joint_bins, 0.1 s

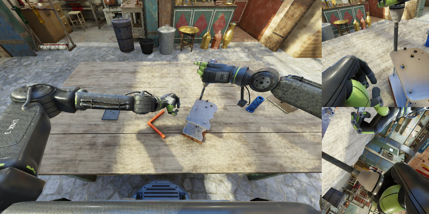R joints 83 70 -84 114 99 -16 -94, 556 -190 288, 95 15 -28, -17 98 -5, 0, tips 15 42 122, 21 48 125, 4 45 122, -12 47 122, -27 89 109. L joints 83 29 -100 113 33 -41 102, 447 -85 142, -6 -56 -83, -94 31 -14, 0, tips 18 -36 106, 19 -58 108, 6 -43 74, -10 -41 66, -21 -40 59. Torso joints 376. Base. Head 0 50. Camera 99 -1 581, 64 0 -77, 0 -100 0

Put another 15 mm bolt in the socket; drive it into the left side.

127 128 128 128 128 129 127 0 128 128 128 128 128 128 128 128 128 128 128 128 128 128 128 128 128 128 128 128 128 128 1 128 128 128 128 131 128 128 128 128 128 128 128 128 128 128 128 128 128 128 128 128
